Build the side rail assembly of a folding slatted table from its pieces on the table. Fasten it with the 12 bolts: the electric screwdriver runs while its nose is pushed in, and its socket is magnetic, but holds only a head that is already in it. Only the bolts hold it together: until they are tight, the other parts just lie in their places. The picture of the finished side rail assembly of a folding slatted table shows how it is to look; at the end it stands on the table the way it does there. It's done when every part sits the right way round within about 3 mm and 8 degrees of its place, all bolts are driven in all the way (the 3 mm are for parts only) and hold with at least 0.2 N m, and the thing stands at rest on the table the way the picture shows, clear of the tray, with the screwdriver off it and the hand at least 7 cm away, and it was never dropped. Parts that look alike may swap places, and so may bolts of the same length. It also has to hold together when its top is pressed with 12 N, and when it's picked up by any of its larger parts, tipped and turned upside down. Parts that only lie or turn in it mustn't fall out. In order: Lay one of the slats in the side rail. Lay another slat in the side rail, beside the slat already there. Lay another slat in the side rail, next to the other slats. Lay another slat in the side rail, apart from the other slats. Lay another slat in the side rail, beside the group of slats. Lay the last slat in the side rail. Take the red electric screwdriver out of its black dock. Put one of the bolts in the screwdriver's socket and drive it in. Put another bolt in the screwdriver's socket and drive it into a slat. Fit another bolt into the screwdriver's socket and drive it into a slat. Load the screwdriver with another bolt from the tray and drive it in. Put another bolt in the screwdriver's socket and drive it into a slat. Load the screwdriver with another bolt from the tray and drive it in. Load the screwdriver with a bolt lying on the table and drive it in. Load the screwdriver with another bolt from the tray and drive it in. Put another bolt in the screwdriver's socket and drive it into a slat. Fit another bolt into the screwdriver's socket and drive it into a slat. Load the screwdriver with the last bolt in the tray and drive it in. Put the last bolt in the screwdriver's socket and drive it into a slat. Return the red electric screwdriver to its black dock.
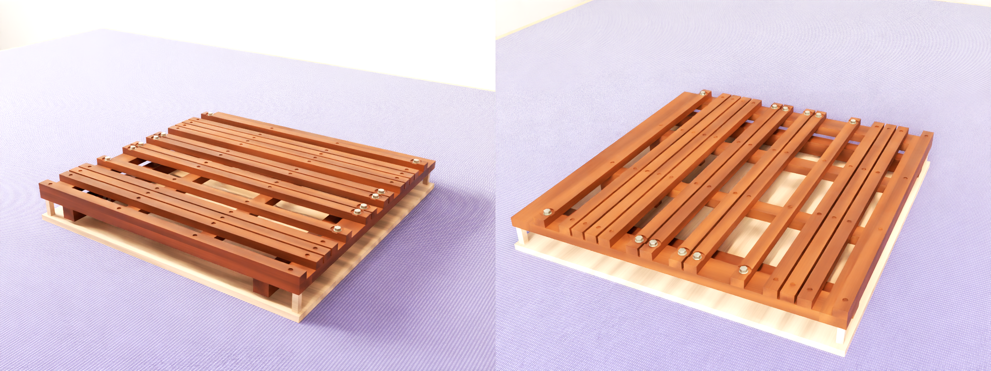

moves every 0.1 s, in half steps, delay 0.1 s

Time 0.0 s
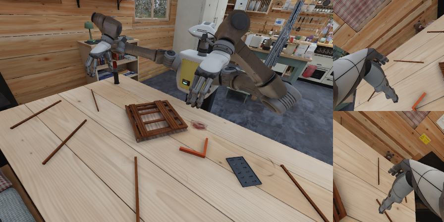C535 R421582447500600500441500419103t509490633i525612635m507613635r489613631e419569544 L534563365500600500559500581104t509510633i525388635m507387635r489387631e619566382

R502498501 L502498501
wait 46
L503500502
hold
R502500501e499492502 Le504494498
hold
Re497486505 Le507490497
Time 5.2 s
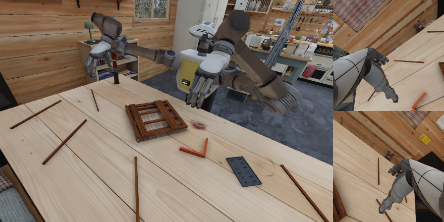C535 R421582447500600500441500419103t509490633i525612635m507613635r489613631e419569544 L534563365500600500559500581104t509510633i525388635m507387635r489387631e620566382

Re497486505 L502502501
Re497482505
R503500502e499484506
Re499482506 Le507490500
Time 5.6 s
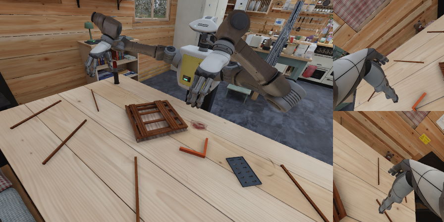C535 R421582447500600500441500419103t509490633i525612635m507613635r489613631e419564546 L534563365500600500559500581104t509510633i525388635m507387635r489387631e623563382

Re499480506 Le508486498
Re497478505 Le510482499
Re499478506 Le510484499
Re499476506 Le510484499
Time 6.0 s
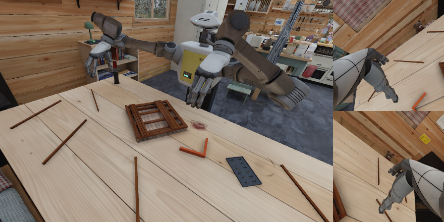C535 R421582447500600500441500419103t509490633i525612635m507613635r489613631e418559548 L534563365500600500559500581104t509510633i525388635m507387635r489387631e625559382

Re499476506 Le510484499
Re500476504 Le509482501
Re500476504 Le509482501
Re498476503 Le509482501
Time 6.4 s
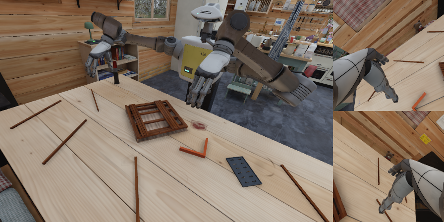C535 R421582447500600500441500419103t509490633i525612635m507613635r489613631e418553550 L534563365500600500559500581104t509510633i525388635m507387635r489387631e628555382

Re498476503 Le509480501
Re499478502 Le508484502
Re499478502 Le506484501
Re499480502 Le505486503
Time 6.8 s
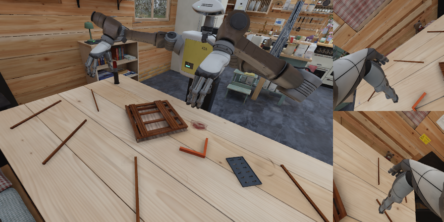C535 R421582447500600500441500419103t509490633i525612635m507613635r489613631e418548552 L534563365500600500559500581104t509510633i525388635m507387635r489387631e630550383

Re500480500 Le503484502
hold
Re501486498 Le503488502
hold
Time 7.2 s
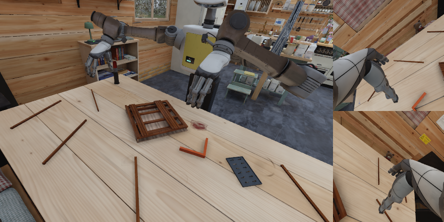C535 R421582447500600500441500419103t509490633i525612635m507613635r489613631e418544552 L534563365500600500559500581104t509510633i525388635m507387635r489387631e632548383

R502494501e501484498 L502494501e502486504
hold
hold
Re500496496
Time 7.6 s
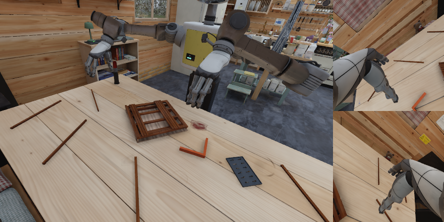C535 R421582447500600500441500419103t509490633i525612635m507613635r489613631e418542553 L534563365500600500559500581104t509510633i525388635m507387635r489387631e632546383

R502494501
hold
hold
hold
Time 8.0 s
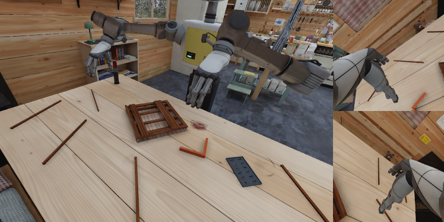C535 R422582447500600500441500419103t509490633i525612635m507613635r489613631e418540553 L534563365500600500559500581104t509510633i525388635m506387635r489387631e633545384

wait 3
R502498501
hold
Lm500501500
Li497500500m499516499r500509501
Li494500500m498543486r499540495
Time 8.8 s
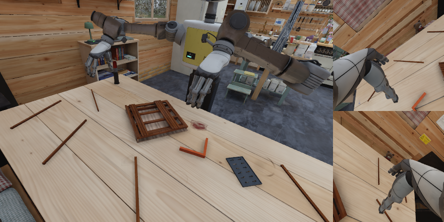C535 R421582447500600500441500419103t509490633i525612635m507613635r489613631e418540553 L534563365500600500559500581104t509510633i525388635m507388635r489387631e633544384

Li493500500m500557462r500566467
Li495500500m501544450r500554446
Lm502519463r502524453
Li499500500r501503474
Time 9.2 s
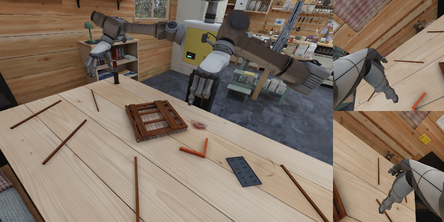C535 R421582447500600500441500419103t509490633i525612635m507613635r489613631e418540553 L534563365500600500559500581074t509510633i517388634m506451590r488457588e633544384

Lm500501495
Lr500500496
hold
hold
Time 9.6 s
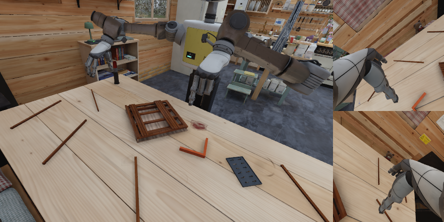C535 R421582447500600500441500419103t509490633i525612635m507613635r489613631e418540553 L534563365500600500559500581073t509510633i517388634m506453580r489457572e633544384

hold
Ri498500500m499486499r500495501
Ri495500500m498458489r499471498
Ri493500500m499441463r499437474
Ri494500499m501454449r500440447
Rm501480461r506468450
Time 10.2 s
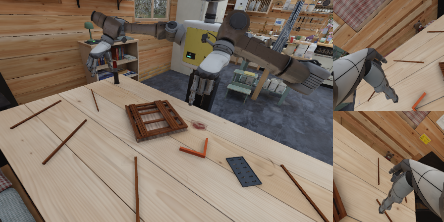C535 R421582447500600500441500419078t509490633i519612635m505557609r484559616e418540553 L534563365500600500559500581073t509510633i517388634m506453580r489457572e633544384

Rm501496482r502494469
Rr500500490
Rr500500495
hold
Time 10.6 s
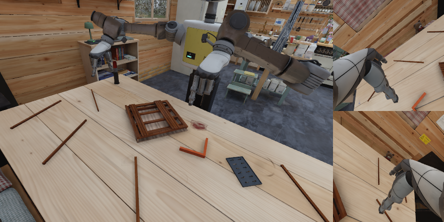C535 R421582447500600500441500419071t509490633i517608636m506547581r490543573e418540553 L534563365500600500559500581073t509510633i517388634m506453580r489457572e633544384

hold
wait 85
B500499501
B501492507
B502479518
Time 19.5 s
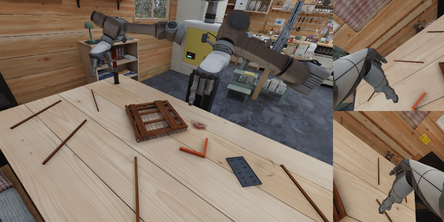C535 R421582447500600500441500419071t509490633i517608636m506547581r490543572e418540553 L534563365500600500559500581073t509510633i517388634m506453580r489457572e633544384

B503465531
B505454541
B506446548
L498498503 B507440553
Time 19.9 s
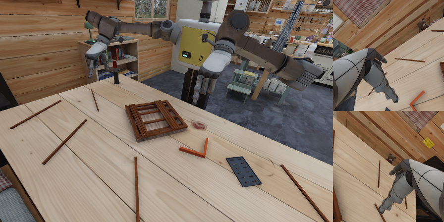C535 R416582440500600500450500414071t509490633i517608636m506547581r490543572e399540543 L537563370500600500550500586073t509510633i517388634m506453580r489457572e632544401

B507438556
B507440554
B506446548
B505453541
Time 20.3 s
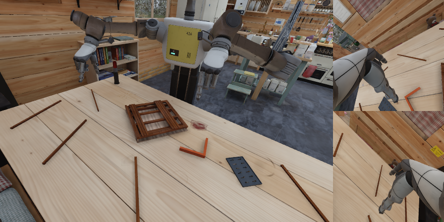C535 R410582429500600500462500407071t509490633i517608636m506547581r490543572e382541531 L539563377500600500538500593073t509510633i517388634m506453580r489457572e631544418

B504464532
B502478520
hold
hold
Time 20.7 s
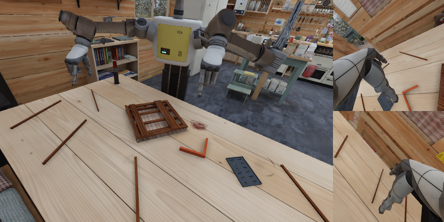C535 R406582421500600500472500404071t509490633i517608636m506547581r490543572e369540520 L540563382501600500528500596073t509510633i517388634m506453580r489457572e628544433

hold
hold
hold
hold
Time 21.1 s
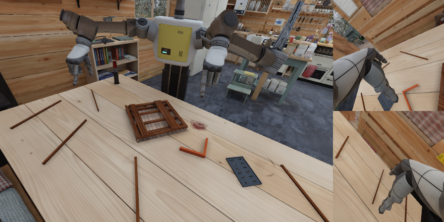C535 R408582421500600500472500404071t509490633i517608636m506547581r490543572e369540520 L541563382500600500528500596073t509510633i517388634m506453580r489457572e628544432

hold
hold
hold
hold
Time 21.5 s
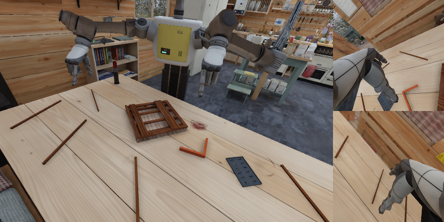C535 R407582421500600500472500404071t509490633i517608636m506547581r490543572e369540520 L541563382500600500528500596073t509510633i517388634m506453580r489457572e627544432

hold
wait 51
R503498502
R509500501499502495500
R518502501496504484500
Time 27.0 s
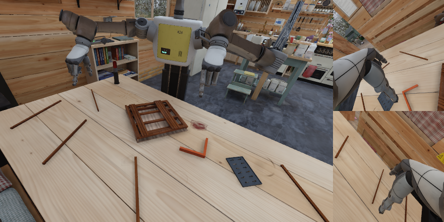C535 R408582421502600500471500404071t509490633i517608636m506547581r490543572e369541520 L541563382500600500528500596073t509510633i517388634m506453580r489457572e628544432

R528502500495508474500e500510504
R540502499494512464500e499508506
R549498497492516451500e498512511
R556494496492522439500e498520515
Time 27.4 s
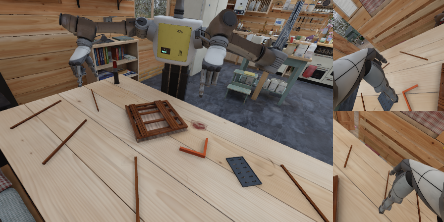C535 R415582420522597496465504406071t509490633i517608636m506547581r490543572e368542521 L541563382500600500528500596073t509510633i517388634m506453580r489457572e628544432

R558482493492528428500e496522519
R557472490493534414500e497524521
R548456487496542405500e496528526
R532440482498550394500e499526529
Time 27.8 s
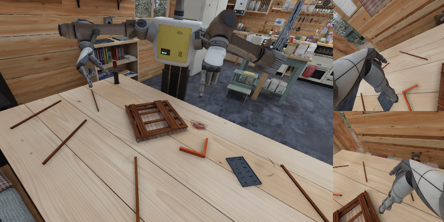C535 R430575417573565479451528417071t509490633i517608636m506547581r490543572e367546527 L541563382500600500529500596073t509510633i517388634m506453580r489457572e627545432

R507432476502556384500e498530531
R475424471506560373500e498528534
R436426466509566363500
R390432467511574357500e501530540
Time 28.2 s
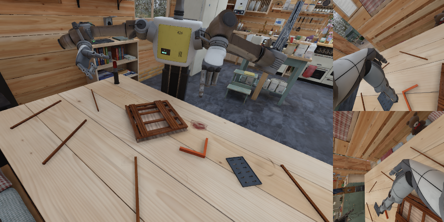C535 R428559410586502449461567437071t509490633i517608636m506547581r490543572e367550533 L541563382500600500529500596073t509510633i517388634m506453580r489457572e627545432

R348458474512578351500
R309486488510584347500
R281526511506590345500
R265560534501594347500
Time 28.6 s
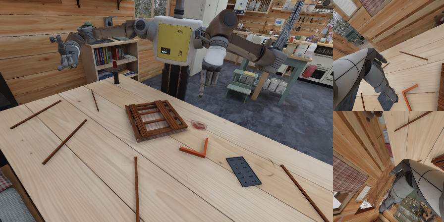C535 R384552404497450413527583452071t509490633i517607636m506547581r490543572e367555545 L541563382500600500528500596073t509510633i517388634m506453580r489457572e628544432

R273582553491594352500e505532526
R297584558476592360500e508538507
R331572553462586372500e511548486
R363562542450580381500e515556467
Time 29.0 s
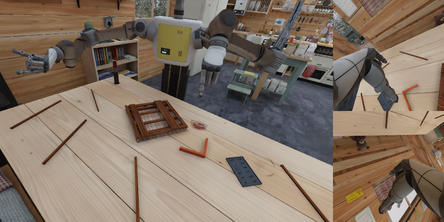C535 R337570416415491448548529417071t509490633i517607636m506547581r490543572e368563548 L541563382500600500528500596073t509510633i517388634m506453580r489457572e628544432

R391560530440576390500e519562453
R410560525436574396500e523564446
R427568524434572404500e527562444
R445576525434572412500e528558445
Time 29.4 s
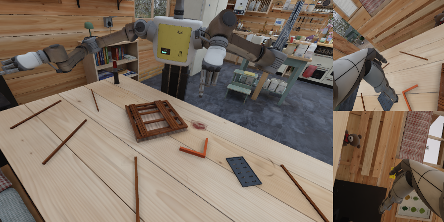C535 R318584422411543484504473404071t509490633i517608636m506547581r490543572e371572542 L541563382500600500528500596073t509510633i517388634m506453580r489457572e627545432

R460584525435574417500e531554444
R474586524440572425500e533550445
R487586522445570432500e533544450
R497584521450568440500e531538451
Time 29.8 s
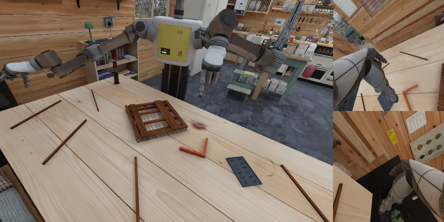C535 R311604427446584493437453438071t509490633i517607636m506547581r490543572e377583533 L541563382500600500528500596073t509510633i517388634m506453580r489457572e627544432

R505580519457566447500e530534453
R511576516463562452500e529530455
R516572516469558458500e529526459
R520562514476552467500
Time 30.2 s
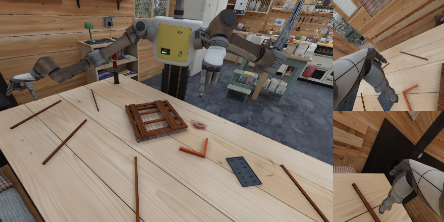C535 R314624430479596481403477493071t509490633i517607636m506547581r490543572e384592523 L541563382500600500528500596073t509510633i517388634m506453580r489457572e627544432

R521552512481544473500e522516467
R520544510486536477500
R515534509490530482500e513506478
R514526508494522487500
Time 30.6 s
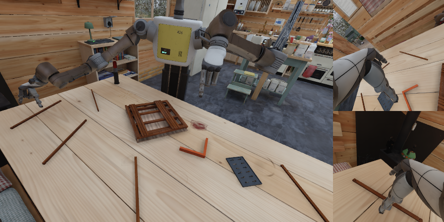C535 R318634432490596474403496523071t509490633i517607636m506547581r490543572e388595519 L541563382500600500528500596073t509510633i517388634m506453580r489457572e628545432

R510514506495512492500
R505504503498506496500
hold
hold
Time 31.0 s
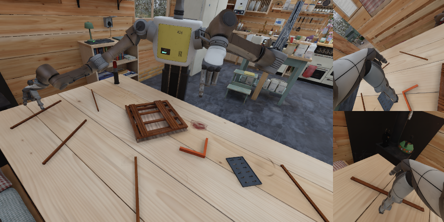C535 R318636432492596473404500529071t509490633i517607636m506547581r490543572e389596518 L541563382500600500528500596073t509510633i517388634m506453580r489457572e628544432

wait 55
Rt501503501i500502500
R503492502t501506501i500499500
R503484502t501507501i500497500
R501476503t501508500i499493500
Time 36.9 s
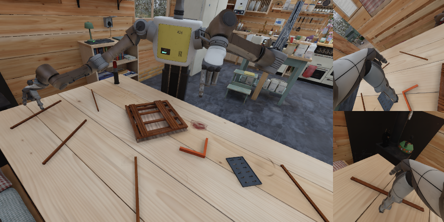C535 R319636432492596473404500529066t509495634i517607636m506547581r490543572e389596518 L541563382500600500528500596073t509510633i517388634m506453580r489457572e627544432

R501470503t502508500i500492500
R502464501t502509499i500491499
R502458501t502510496i500490496
R502472501t502510493i500490493
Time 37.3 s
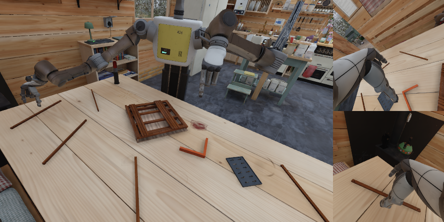C535 R319629432492596473404500529049t511506634i516596635m506547581r490543572e388594518 L541563382500600500528500596073t509510633i517388634m506453580r489457572e627544432

R502496501t503510490i500490490
R502524501t502509492i500491492
R502542501t502510495i501491495
R503548502t501508499i501491499
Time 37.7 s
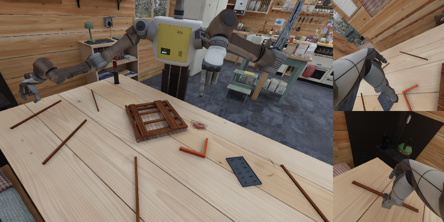C535 R319629432492596473404500529031t514518624i516583625m506547581r490543572e388594518 L541563382500600500528500596073t509510633i517388634m506453580r489457572e627544432

R502544504t501505500i501490500e508506495
R502538504t500503500i500495500
R501534503t501503500i501495500
R501530503t501504500
